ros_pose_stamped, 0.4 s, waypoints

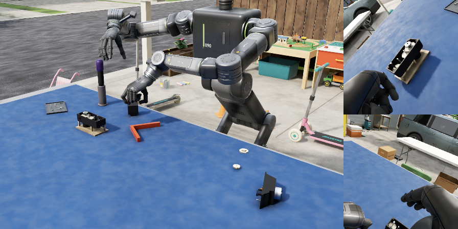R 482 -243 1051, 9 41 -91, 94 26 21, 96, tips 15 -12 123, 21 106 124, 4 106 125, -13 107 122, -28 104 102. L 496 -123 859, 6 -5 -100, -89 44 -7, 22, tips 16 -21 107, 16 -73 107, 6 -44 74, -10 -41 66, -22 -39 59. Base. Camera 1510 984 1423, -69 -61 -38, -66 75 0
right_pose: {position: {x: 0.4819, y: -0.2429, z: 1.0513}, orientation: {x: -0.576, y: -0.788, z: -0.198, w: 0.088}}
right_gripper: {position: 0.0960}
right_thumb: {thumb_x: 0.0150, thumb_y: -0.0120, thumb_z: 0.1231}
right_index: {index_x: 0.0211, index_y: 0.1057, index_z: 0.1242}
right_middle: {middle_x: 0.0040, middle_y: 0.1063, middle_z: 0.1253}
right_ring: {ring_x: -0.0125, ring_y: 0.1068, ring_z: 0.1216}
right_little: {little_x: -0.0282, little_y: 0.1044, little_z: 0.1022}
left_pose: {position: {x: 0.4956, y: -0.1234, z: 0.8589}, orientation: {x: -0.528, y: 0.849, z: -0.034, w: 0.011}}
left_gripper: {position: 0.0224}
left_thumb: {thumb_x: 0.0164, thumb_y: -0.0211, thumb_z: 0.1067}
left_index: {index_x: 0.0165, index_y: -0.0735, index_z: 0.1074}
left_middle: {middle_x: 0.0065, middle_y: -0.0435, middle_z: 0.0738}
left_ring: {ring_x: -0.0096, ring_y: -0.0406, ring_z: 0.0656}
left_little: {little_x: -0.0216, little_y: -0.0392, little_z: 0.0594}
base: {forward: 0.0000, left: 0.0000, turn_left: 0.000}

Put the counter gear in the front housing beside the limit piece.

right_pose: {position: {x: 0.4819, y: -0.2421, z: 1.0516}, orientation: {x: -0.576, y: -0.788, z: -0.198, w: 0.088}}
right_thumb: {thumb_x: 0.0149, thumb_y: -0.0119, thumb_z: 0.1231}
right_index: {index_x: 0.0211, index_y: 0.1056, index_z: 0.1242}
right_middle: {middle_x: 0.0039, middle_y: 0.1062, middle_z: 0.1253}
right_ring: {ring_x: -0.0126, ring_y: 0.1067, ring_z: 0.1216}
right_little: {little_x: -0.0282, little_y: 0.1043, little_z: 0.1022}
left_pose: {position: {x: 0.4630, y: 0.0209, z: 0.8514}, orientation: {x: -0.519, y: 0.855, z: -0.025, w: 0.006}}
left_gripper: {position: 0.0260}
left_thumb: {thumb_x: 0.0159, thumb_y: -0.0183, thumb_z: 0.1071}
left_index: {index_x: 0.0162, index_y: -0.0753, index_z: 0.1071}
left_middle: {middle_x: 0.0065, middle_y: -0.0437, middle_z: 0.0735}
left_ring: {ring_x: -0.0097, ring_y: -0.0414, ring_z: 0.0649}
left_little: {little_x: -0.0211, little_y: -0.0392, little_z: 0.0586}
base: {forward: -0.0001, left: 0.0000, turn_left: 0.000}
